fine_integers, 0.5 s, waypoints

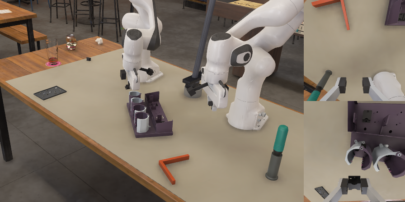R 382 -102 144, -11 -19 -98, 47 86 -22, 22. L 400 389 231, 0 0 -100, -57 -82 0, 29. Camera 1479 1068 888, -65 -61 -46, -70 72 4
38235,-10205,14443,-7640,-29671,3230,2240,40022,38902,23051,-29946,9355,-9,2926

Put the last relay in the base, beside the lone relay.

28977,-597,10153,-8728,-29279,3606,1454,40019,38915,23049,-29954,9356,-17,2926
